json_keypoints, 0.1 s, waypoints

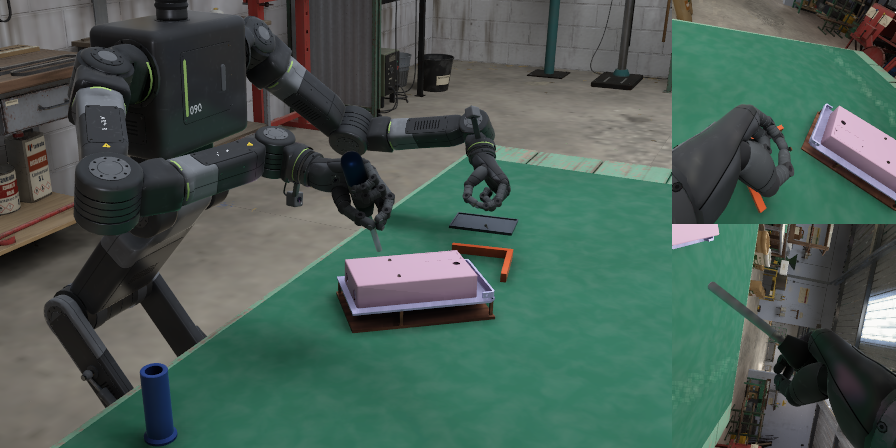R 542 -190 251, 70 -56 -45, 69 70 20, 0, tips 16 42 121, 23 56 124, 6 55 123, -10 37 75, -22 36 73. L 546 271 121, -19 -77 -61, -98 12 16, 0, tips 18 -39 106, 19 -51 108, 7 -45 63, -10 -43 56, -22 -41 51. Base. Camera 1081 -1256 719, -46 81 -37, 87 49 -1
{"right": {"points": [457.8, -122.2, 304.1, 534.7, -196.5, 248.5, 548.5, -182.5, 252.6], "thumb": [16.2, 42.1, 121.4], "index": [23.2, 55.6, 123.8], "middle": [6.0, 55.0, 122.8], "ring": [-10.1, 37.0, 75.4], "little": [-22.3, 35.5, 72.9]}, "left": {"points": [569.3, 363.3, 193.8, 536.4, 272.2, 122.2, 556.0, 269.8, 119.1], "thumb": [17.9, -39.4, 106.1], "index": [19.3, -51.2, 107.9], "middle": [6.6, -45.2, 62.7], "ring": [-9.9, -42.6, 56.0], "little": [-21.8, -41.4, 51.2]}, "base": [0.0, 0.0, 0.000]}

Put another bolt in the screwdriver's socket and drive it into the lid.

{"right": {"points": [474.4, -30.6, 304.0, 550.2, -95.2, 236.2, 564.1, -82.0, 242.1], "thumb": [16.1, 41.7, 121.4], "index": [22.5, 54.0, 123.3], "middle": [6.0, 54.9, 122.8], "ring": [-10.2, 40.4, 64.9], "little": [-21.1, 38.8, 59.1]}, "left": {"points": [567.1, 346.4, 187.9, 533.2, 255.5, 116.5, 552.8, 252.9, 113.4], "thumb": [19.2, -52.9, 97.7], "index": [22.2, -38.4, 99.3], "ring": [-10.0, -42.8, 55.7], "little": [-21.5, -41.4, 51.3]}, "base": [0.6, 0.3, 0.000]}
